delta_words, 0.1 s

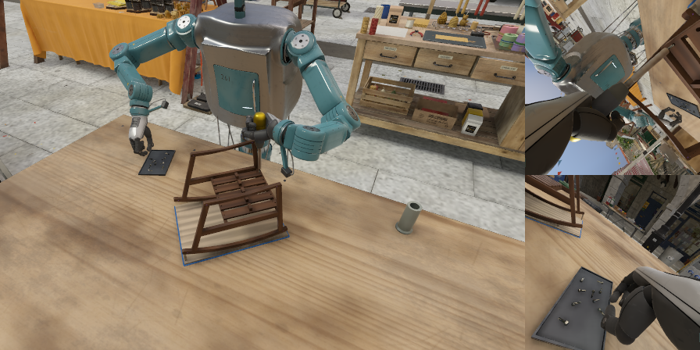R -419 647 879, 16 98 -9, -25 -5 -97, 0, tips 18 35 106, 19 58 108, 6 43 75. L -63 414 692, -98 9 18, -18 -5 -98, 0, tips 35 -63 103, 19 -35 71, 6 -35 70. Base. Camera 678, 1 65 76, 100 -1 0

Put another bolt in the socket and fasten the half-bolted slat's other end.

R right 0 close 1t500500500i500499500m500500500 L down 1 tipaway 0t499498499i501489485m500488487
